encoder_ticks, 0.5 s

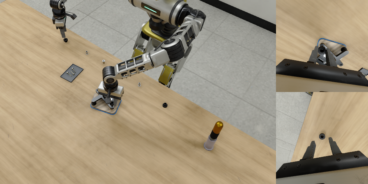R joints 70 94 -82 109 -92 78 -115, 327 -468 71, 0 0 -100, 77 64 0, 45. L joints 103 13 -124 67 -65 68 -115, 544 94 85, 0 0 -100, 34 -94 0, 25. Torso joints 343. Base. Camera 1108 647 1228, -49 -34 -80, -60 80 2
2841,3118,1117,3283,1002,2936,735,45,3221,2196,640,2807,1313,2824,738,25,343,0,0,2048

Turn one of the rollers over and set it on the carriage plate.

2832,3115,1109,3283,990,2920,741,45,3220,2197,641,2809,1314,2822,739,18,343,0,0,2048
